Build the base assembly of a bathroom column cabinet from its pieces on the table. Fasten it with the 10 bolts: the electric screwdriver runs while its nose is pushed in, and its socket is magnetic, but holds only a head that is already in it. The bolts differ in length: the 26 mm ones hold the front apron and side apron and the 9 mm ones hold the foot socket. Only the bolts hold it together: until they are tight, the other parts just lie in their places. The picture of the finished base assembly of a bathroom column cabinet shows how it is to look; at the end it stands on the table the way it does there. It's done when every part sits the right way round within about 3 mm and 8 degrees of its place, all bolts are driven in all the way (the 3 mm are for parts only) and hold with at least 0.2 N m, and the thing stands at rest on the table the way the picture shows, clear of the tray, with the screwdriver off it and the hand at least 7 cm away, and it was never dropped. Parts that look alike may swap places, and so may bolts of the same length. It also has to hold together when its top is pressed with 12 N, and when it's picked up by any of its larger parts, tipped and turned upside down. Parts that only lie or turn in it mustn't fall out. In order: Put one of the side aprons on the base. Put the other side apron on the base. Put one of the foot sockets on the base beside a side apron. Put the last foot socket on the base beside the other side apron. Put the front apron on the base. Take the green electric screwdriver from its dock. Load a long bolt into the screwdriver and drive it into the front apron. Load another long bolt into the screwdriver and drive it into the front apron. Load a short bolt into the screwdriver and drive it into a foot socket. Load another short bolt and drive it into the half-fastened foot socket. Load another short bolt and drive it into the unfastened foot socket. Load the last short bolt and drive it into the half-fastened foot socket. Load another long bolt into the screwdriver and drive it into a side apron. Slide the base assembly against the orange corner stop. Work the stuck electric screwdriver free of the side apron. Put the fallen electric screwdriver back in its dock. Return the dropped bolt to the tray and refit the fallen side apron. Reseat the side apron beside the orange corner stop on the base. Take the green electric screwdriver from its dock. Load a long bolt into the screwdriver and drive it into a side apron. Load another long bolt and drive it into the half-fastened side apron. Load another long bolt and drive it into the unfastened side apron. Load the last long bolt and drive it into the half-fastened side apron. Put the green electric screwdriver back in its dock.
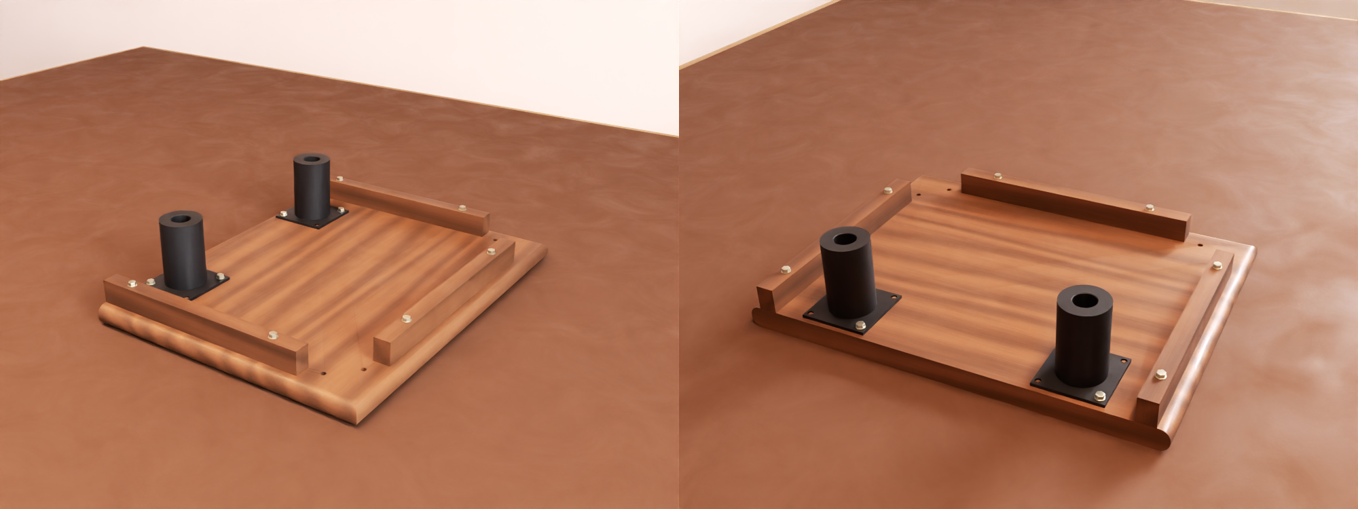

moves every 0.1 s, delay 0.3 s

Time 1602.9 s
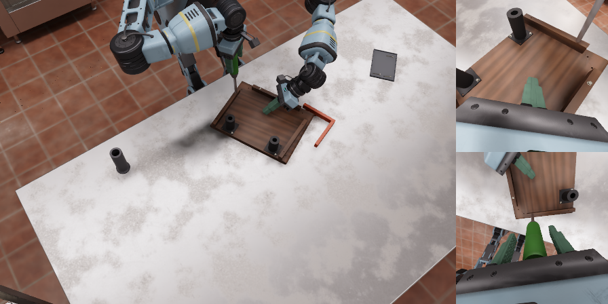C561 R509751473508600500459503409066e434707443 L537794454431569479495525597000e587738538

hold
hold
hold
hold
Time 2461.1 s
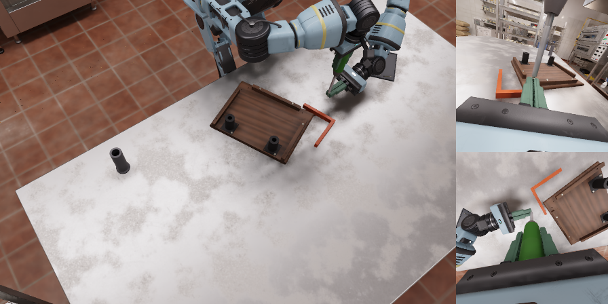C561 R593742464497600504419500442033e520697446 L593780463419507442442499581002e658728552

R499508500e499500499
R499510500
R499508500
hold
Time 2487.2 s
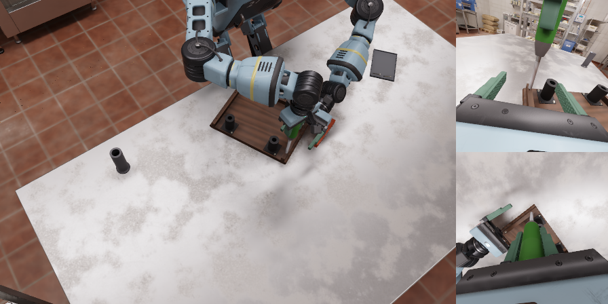C561 R553755409498600504419501442033e483705436 L559777415438519424423499563100e624737520

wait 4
R500500499
R500502499
R500503499
R500499500
hold
hold
R500499499
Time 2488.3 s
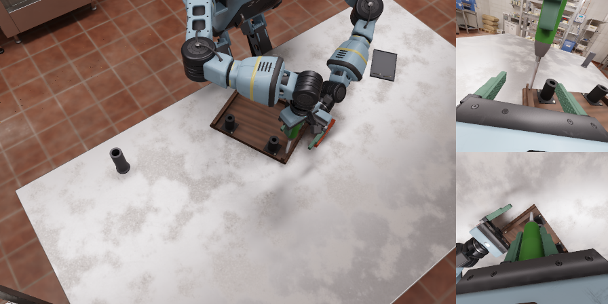C561 R553755409498600504419501442033e483705436 L559777415438519424423499563100e624737520

hold
hold
hold
hold
hold
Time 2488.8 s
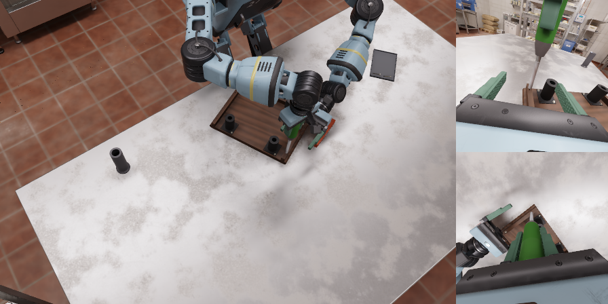C561 R553755409498600504419501442033e483705436 L559777415438519424423499563100e624737520

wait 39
R500498500
hold
R500498500499500500500
hold
hold
hold
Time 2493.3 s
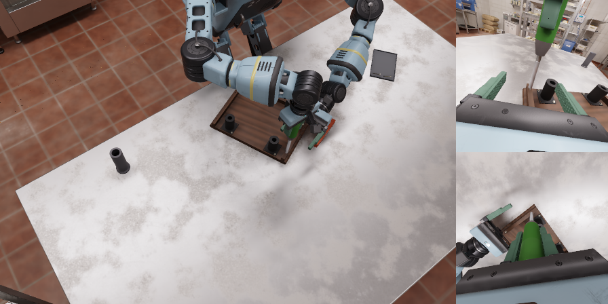C561 R553754409498600504419501442033e483705436 L559777415438519424423499563100e624737520

hold
hold
hold
R500501500
R500502500
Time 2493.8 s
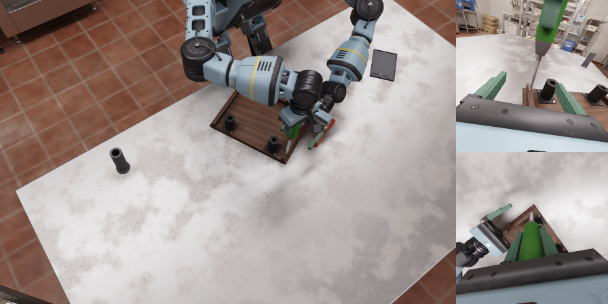C561 R553754409498600504419500442033e483705436 L559777415438519424423499563100e624737520

R499502499
R500499500
hold
hold
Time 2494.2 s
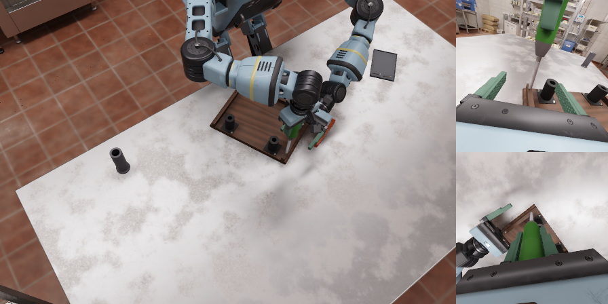C561 R553755409498600504419500442033e483705436 L559777415438519424423499563100e624737520

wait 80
R500500499
R500502499
R500505499
R500506500
hold
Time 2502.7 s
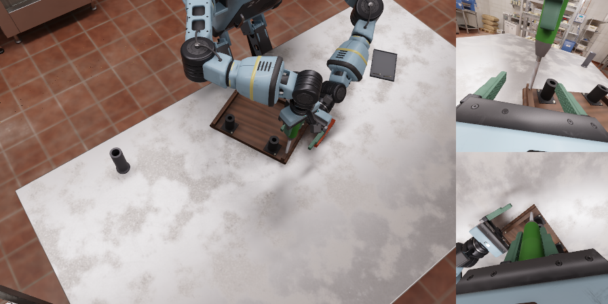C561 R553755409498600504419501442033e483705436 L559777415438519424423499563100e624737520

R500505499
hold
hold
R500505499
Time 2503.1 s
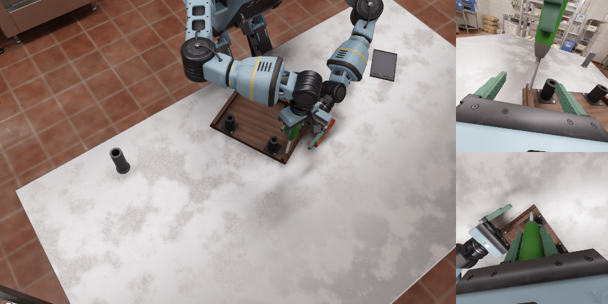C561 R553755409498600504419500442033e483706436 L559777415438519424423499563100e624737520

hold
R499505499
hold
R500505499
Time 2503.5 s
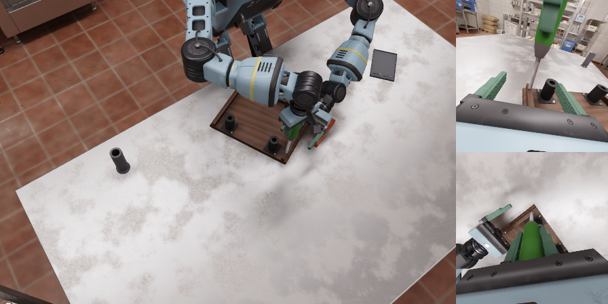C561 R553756409498600504419500442033e483706436 L559777415438519424423499563100e624737520

R500506499
hold
hold
hold
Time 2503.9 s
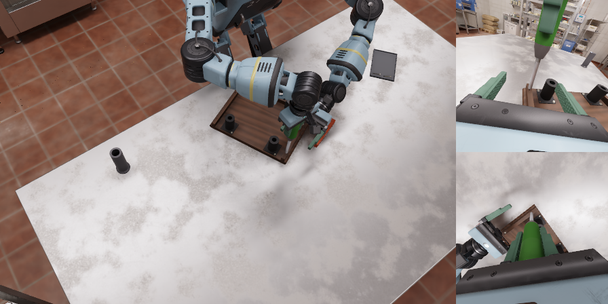C561 R553756409498600504419500442033e483706436 L559777415438519424423499563100e624737520

hold
hold
hold
hold
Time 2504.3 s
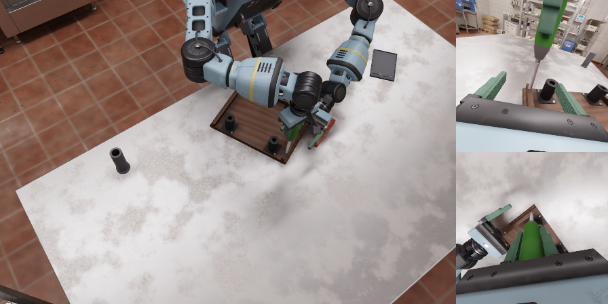C561 R553756409498600504419500442033e483706436 L559777415438519424423499563100e624737520

Re501523499
hold
hold
hold
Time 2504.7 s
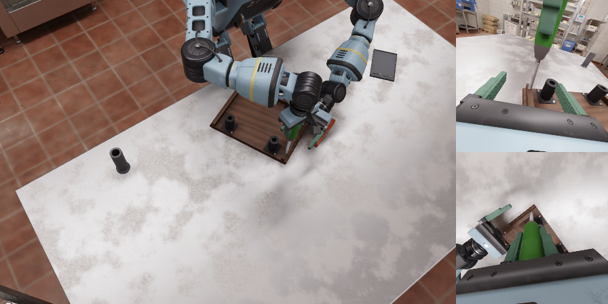C561 R553756409498600504419500442033e483710435 L559777415438519424423499563100e624737520

hold
hold
hold
hold
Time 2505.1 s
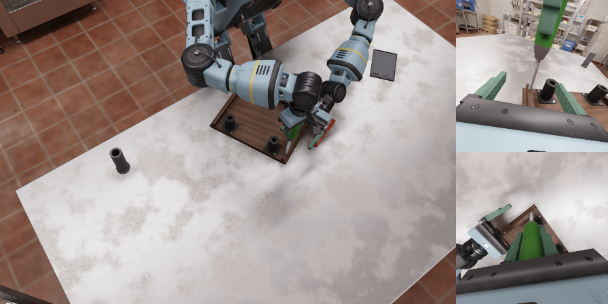C561 R553756409498600504419500442033e483712435 L559777415438519424423499563100e624737520

hold
hold
hold
hold
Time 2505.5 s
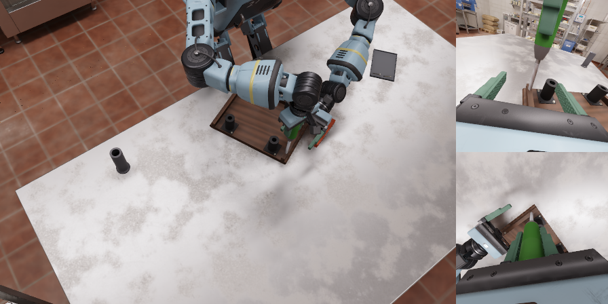C561 R553756409498600504419500442033e483712435 L559777415438519424423499563100e624737520

hold
hold
hold
hold
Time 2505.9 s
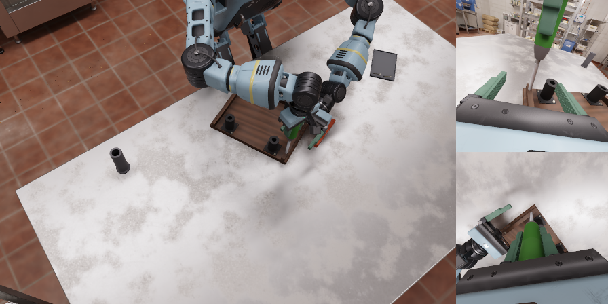C561 R553756409498600504419500442033e483712435 L559777415438519424423499563100e624737520

hold
hold
hold
hold
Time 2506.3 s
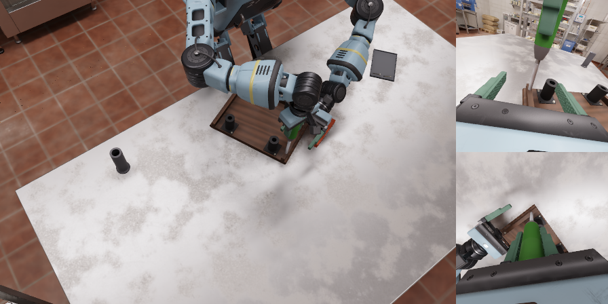C561 R553756409498600504419500442033e483712435 L559777415438519424423499563100e624737520

hold
hold
hold
hold
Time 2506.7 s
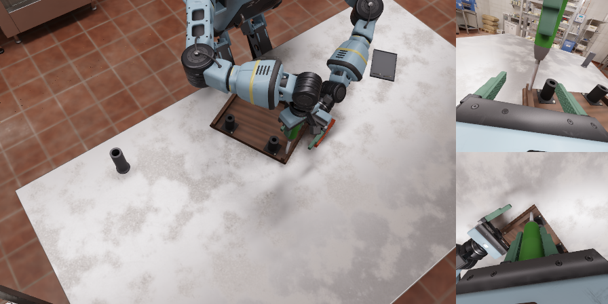C561 R553756409498600504419501442033e483712435 L559777415438519424423499563100e624737520

hold
hold
hold
hold
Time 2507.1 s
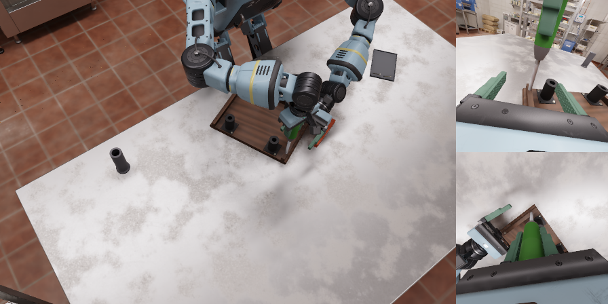C561 R553756409498600504419501442033e483712435 L559777415438519424423499563100e624737520

hold
hold
hold
hold
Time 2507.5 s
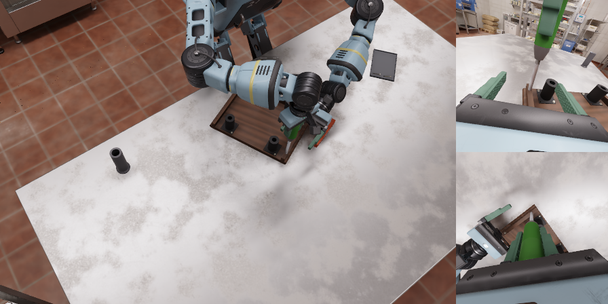C561 R553756409498600504419501442033e483712435 L559777415438519424423499563100e624737520

hold
hold
hold
hold
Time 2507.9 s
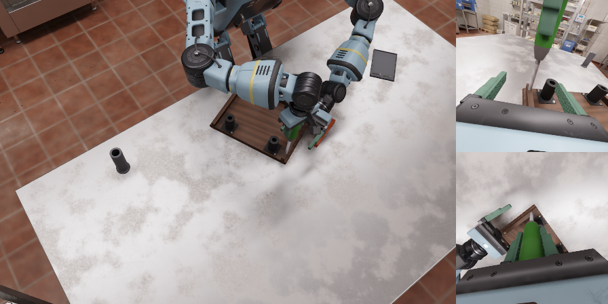C561 R553756409498600504419501442033e483712435 L559777415438519424423499563100e624737520

hold
hold
hold
hold
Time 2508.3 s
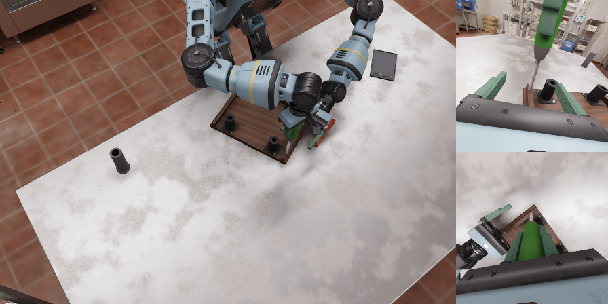C561 R553756409498600504419501442033e483712435 L559777415438519424423499563100e624737520

hold
hold
hold
hold
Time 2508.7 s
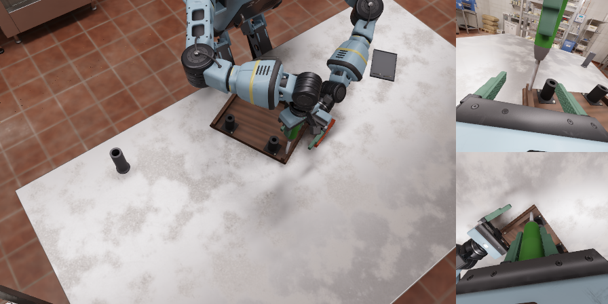C561 R553756409498600504419501442033e483712435 L559777415438519424423499563100e624737520

R500504499
hold
R500505499
hold
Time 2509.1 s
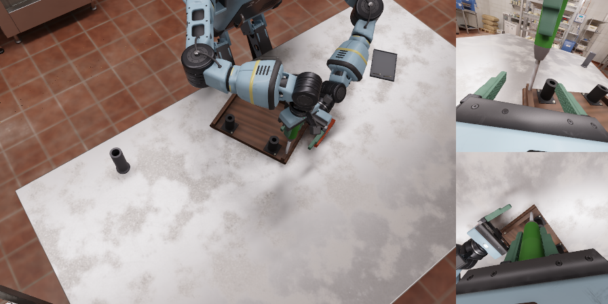C561 R553756409498600504419501442033e483712435 L559777415438519424423499563100e624737520

R500505499
R500505499
R500506499
hold
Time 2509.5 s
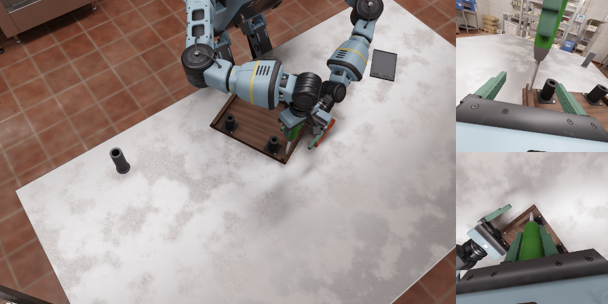C561 R553757409498600504419500442033e483712435 L559777415438519424423499563100e624737520

hold
hold
R500505499
R500506499
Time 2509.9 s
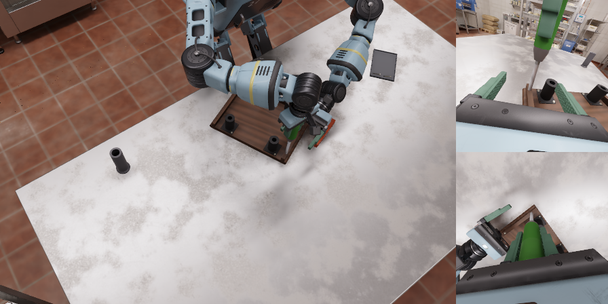C561 R553757409498600504419500441033e483712435 L559777415438519424423499563100e624737520

hold
hold
hold
hold
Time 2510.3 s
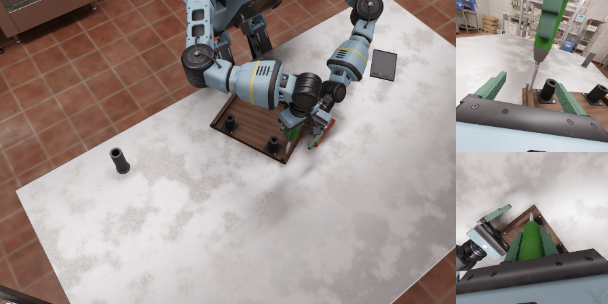C561 R553757409498600504419500442033e483712435 L559777415438519424423499563100e624737520

hold
hold
R500506499
hold
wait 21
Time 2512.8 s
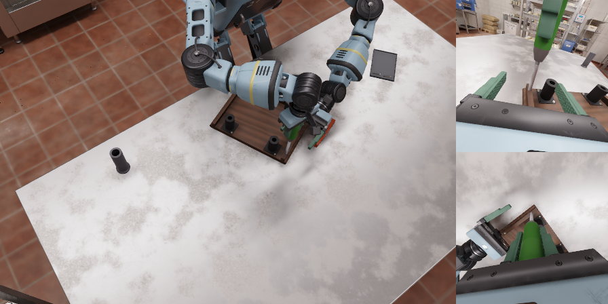C561 R553757409498600504419500442033e483712435 L559777415438519424423499563100e624737520

hold
Re503525501
hold
hold
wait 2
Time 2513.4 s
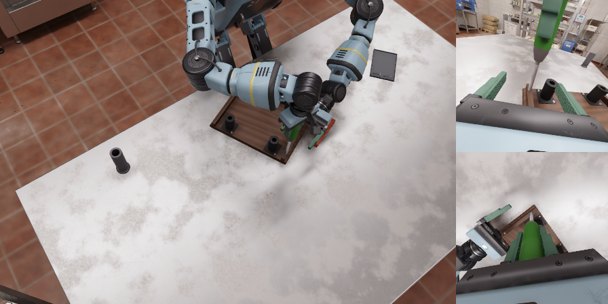C561 R553757409497600504419500441033e484718436 L559777415438519424423499563100e624737520

hold
hold
hold
hold
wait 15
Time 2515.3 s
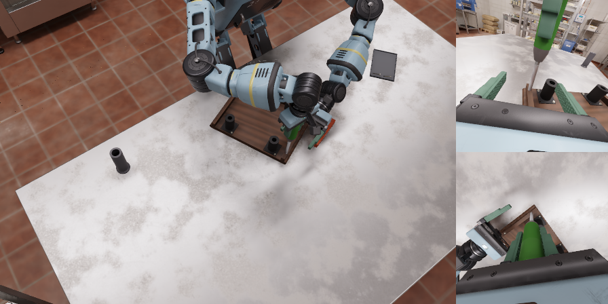C561 R553757409498600504419500442033e484718436 L559777415438519424423499563100e624737520

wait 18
R500505499
R499495499e498493500
R498481499e498482499
R498478499
R500483500e501487500
R501491500
hold
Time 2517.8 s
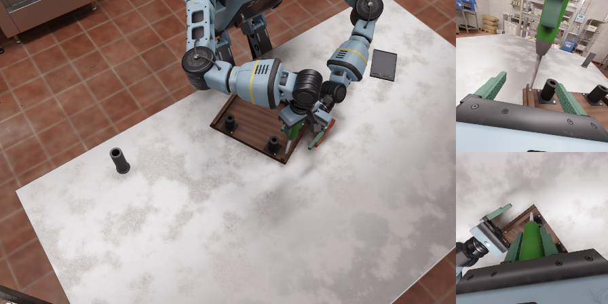C561 R553752409498600503419500442033e484713435 L559778415438519424423499563100e624737520

hold
hold
R500498500
hold
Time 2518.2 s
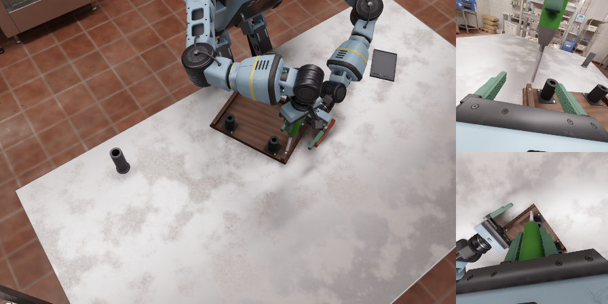C561 R553750409498600503419500442033e484711436 L559777415438519424423499563100e623736520

R500499500
hold
hold
hold
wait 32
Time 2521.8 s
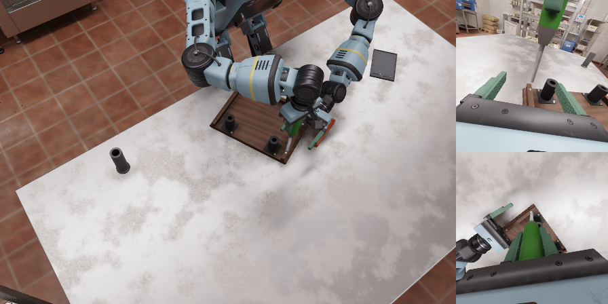C561 R553749409498600503419500442033e484711436 L559777415438519424423499563100e623736520

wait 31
R499497501 L501499502
R498493503e497493500 L504496505
R496488506e494487500 L510492511
R494482510 L516486519501499500500
R493479511e492486501 L523486527504498498500
R493479510e491482502 L531489534509496497500
R495484509 L534493539514495496500e543488533
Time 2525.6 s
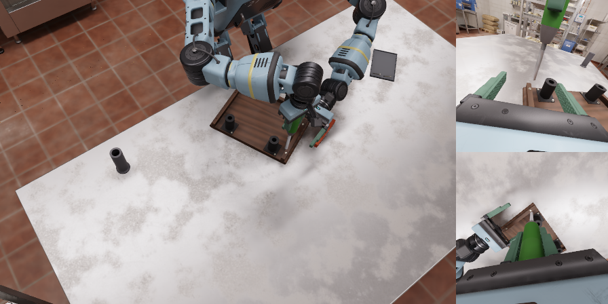C561 R551746410498600503419500442033e481707436 L562775418438520424422499563100e631736525

R497490507e496492501 L533496541516494495500e539484531
R498493503 L533496540516493494500
L535493538516493494500
L534498539517494494500
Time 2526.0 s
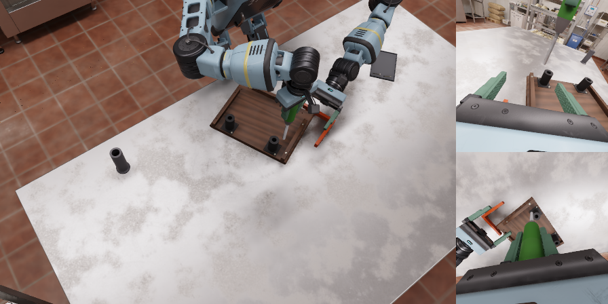C561 R549739415498600503419500442033e478702436 L575771434445535424418494557100e649732540

R500500500 L533497539517493494500e519462524
L533497541518493494500
L533497543518493494500
L534497545517493494500
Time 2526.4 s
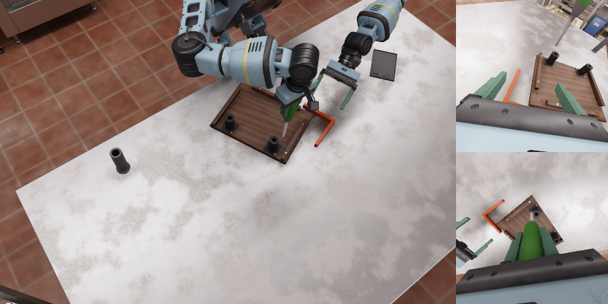C561 R548738415498600503419500442033e478701436 L590768451457557430412489546100e660718552

L535495544517493494500e511473530
L536494543518493494500
L536493543518493494500
R500497500500500500500 L536492542517493494500e504482529
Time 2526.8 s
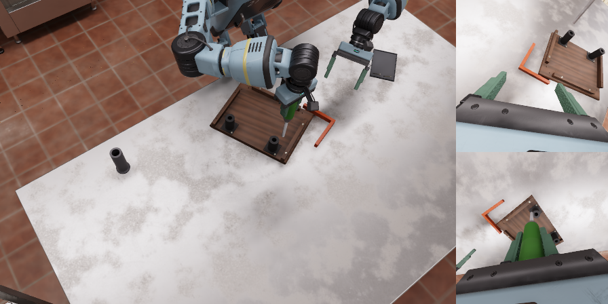C561 R548738415498600503419500442033e478701436 L605766470470576443406487533100e666706565

L537493543517492494500
L537492543517492494500
L536495545518493494500
L535492543517493494500e500490524
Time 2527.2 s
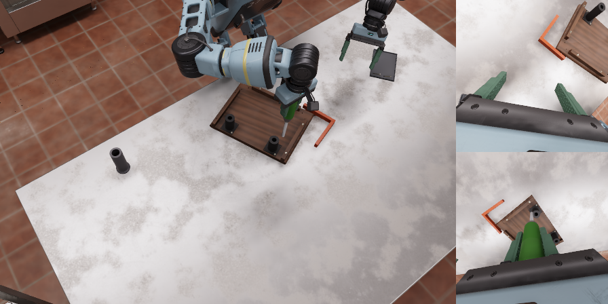C561 R548737415498600503419500442033e478699437 L621762489482591462402489519100e668699579

L532493540516493494500
L527493534514494495500
R501497500 L522493526511495496500
L518497519509496497500
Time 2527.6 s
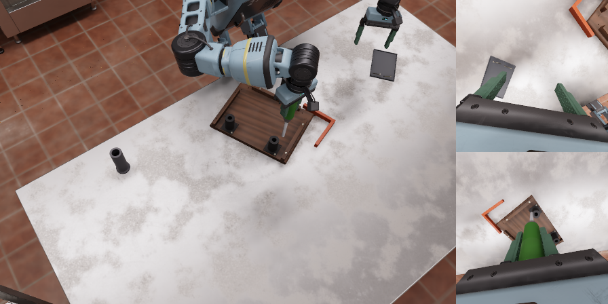C561 R548738415497600504419500442033e478701436 L636760509493598484400494506100e668696590

L512499512506497498500
L507500506
L503500502502499499500
L501500501501500499500
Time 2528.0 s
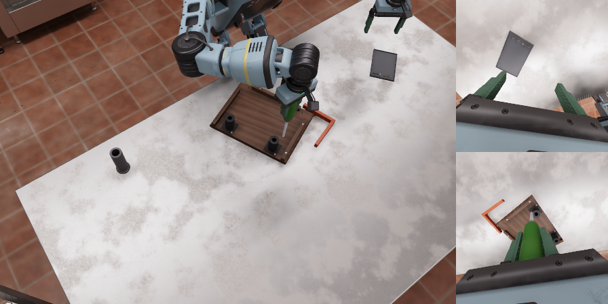C561 R548738415498600503419500442033e478701436 L645758520499600499400499499100e668695594

L500500500
hold
hold
B496498500
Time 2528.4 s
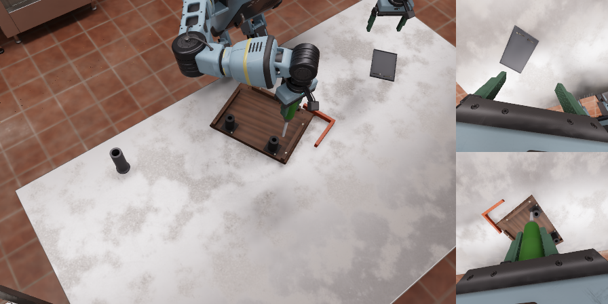C561 R548738415498600503419500442033e478701436 L646758521500600501400500498100e668695594

B485493500
B470487500
B460483500
B458482500
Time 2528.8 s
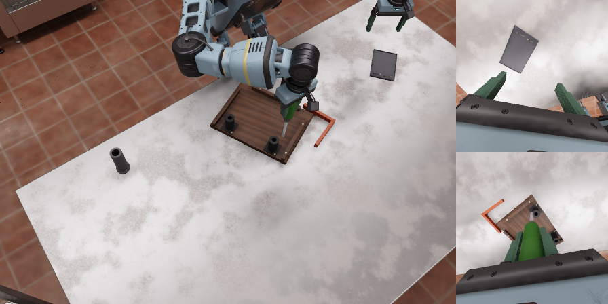C561 R547738416497600504419500442033e476701438 L644758521500600501400500498100e666695595

B465484500
B478490500
hold
hold
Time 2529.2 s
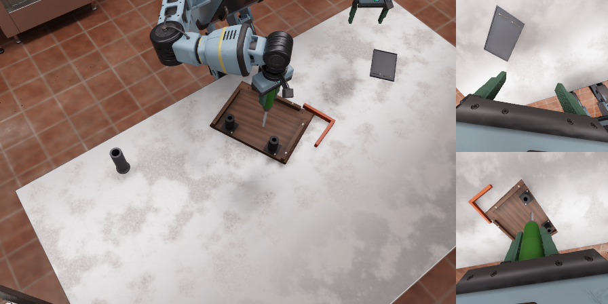C561 R529737427498600503419500442033e460701448 L627757532500600500400500499100e650695605

hold
hold
hold
hold
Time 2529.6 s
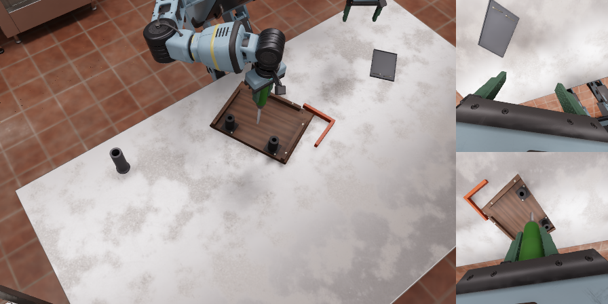C561 R529738427497600504419500442033e458701449 L626758533500600501400500498100e648695606

hold
hold
hold
hold
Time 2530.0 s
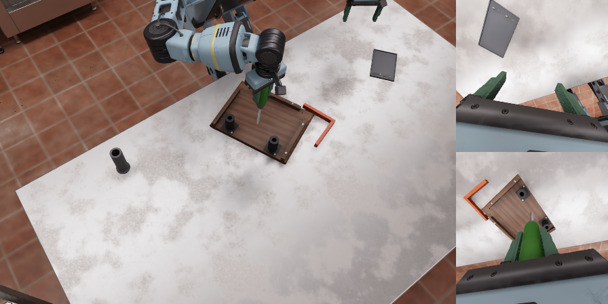C561 R529738427498600503419500442033e458701449 L626758533500600501400500498100e648695606

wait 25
L500500500500500500495
L502503498500497500500
L505506495500493500482
L510511489500485500500
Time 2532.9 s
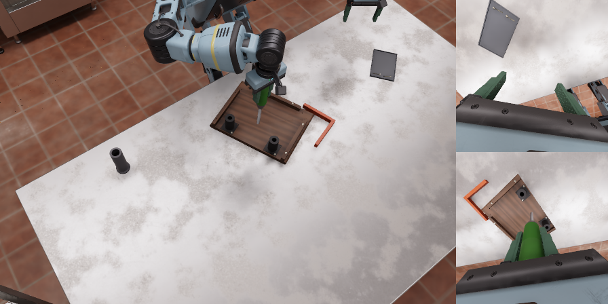C561 R528738427498600503419500442033e458701449 L626758533500600501400500498100e648695606

L514517484500478500480
L519522479500473500500
L523525475500469500476
L524526474500468500500e499506475
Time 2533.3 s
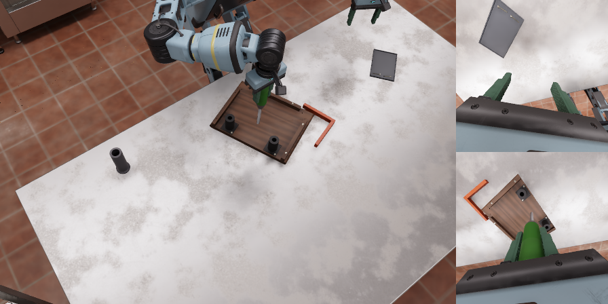C561 R528738427498600503419500442033e458701449 L629761529500600501402500481074e649697602

L524527475499468499478
L523528476499468499500
L522529477500468499500
L520527476500470499500
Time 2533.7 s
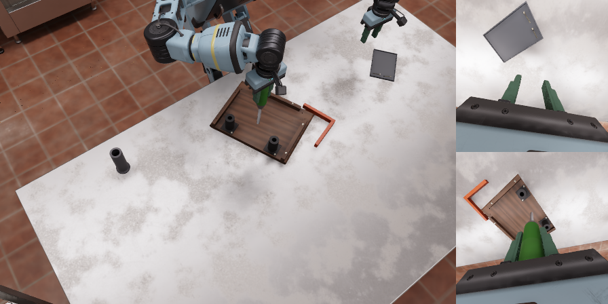C561 R528737427498600503419500442033e458700449 L639772518499600501421500439036e648700591

L518526477499473500500
L513523484499480500500e495510480
L507520491499489499500
L503514495499495499500
